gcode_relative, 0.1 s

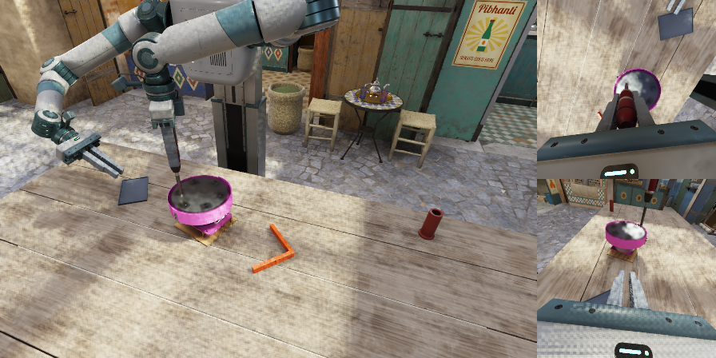R 542 -134 143, -1 87 -50, 100 0 -1, 12. L 583 134 280, -2 -1 -100, -85 -52 2, 30. Base. Camera 1125 578 698, -76 -26 -59, -33 94 2

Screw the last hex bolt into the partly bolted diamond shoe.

T2 G91 G1 X0.4 Y1.4 Z-4.0 A-0.2 B0.0 C0.4 S19.6
